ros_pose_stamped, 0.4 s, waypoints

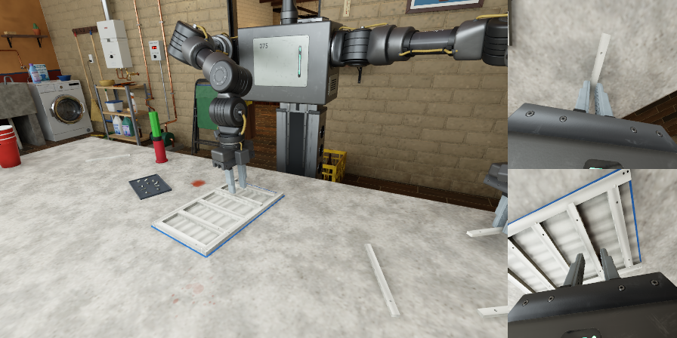R 537 56 47, -3 4 -100, -96 28 4, 30. L 436 651 40, 3 -5 -100, -76 -65 1, 11. Base. Camera 1094 434 388, -79 -46 -40, -49 87 -3
right_pose: {position: {x: 0.5370, y: 0.0561, z: 0.0473}, orientation: {x: -0.601, y: 0.799, z: 0.025, w: 0.003}}
right_gripper: {position: 0.0297}
left_pose: {position: {x: 0.4361, y: 0.6507, z: 0.0397}, orientation: {x: 0.909, y: -0.416, z: 0.023, w: 0.016}}
left_gripper: {position: 0.0107}
base: {forward: 0.0000, left: 0.0000, turn_left: 0.000}

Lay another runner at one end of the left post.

right_pose: {position: {x: 0.5324, y: 0.0609, z: 0.0621}, orientation: {x: -0.316, y: 0.937, z: 0.143, w: -0.021}}
right_gripper: {position: 0.0337}
left_pose: {position: {x: 0.4462, y: 0.5553, z: 0.0603}, orientation: {x: 0.938, y: -0.300, z: 0.116, w: 0.126}}
left_gripper: {position: 0.0000}
